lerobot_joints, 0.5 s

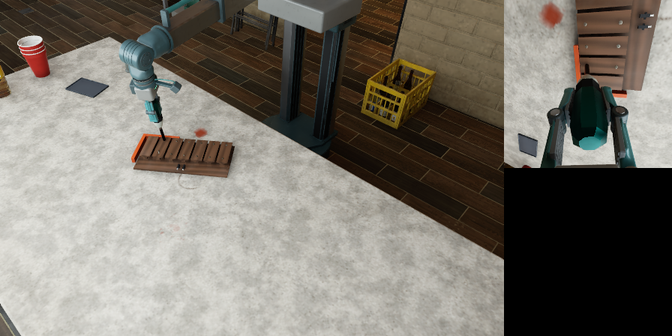R joints -10 88 219 219 -5 -99 63, 895 135 161, -17 -11 -98, 78 59 -20, 33. Torso joints 685. Base. Camera 1465 1122 936, -52 -51 -68, -70 72 0
{"j1.pos": -10.4, "j2.pos": 88.0, "j3.pos": 218.9, "j4.pos": 218.9, "j5.pos": -4.9, "j6.pos": -98.5, "j7.pos": 63.3, "grip.pos": 35, "t1.pos": 684.8, "forward.pos": 0.0, "left.pos": 0.0, "turn_left.pos": 0.0}

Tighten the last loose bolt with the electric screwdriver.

{"j1.pos": -12.9, "j2.pos": 86.3, "j3.pos": 263.8, "j4.pos": 263.9, "j5.pos": -11.2, "j6.pos": -111.3, "j7.pos": 64.5, "grip.pos": 16, "t1.pos": 685.1, "forward.pos": 0.0, "left.pos": 0.0, "turn_left.pos": 0.0}
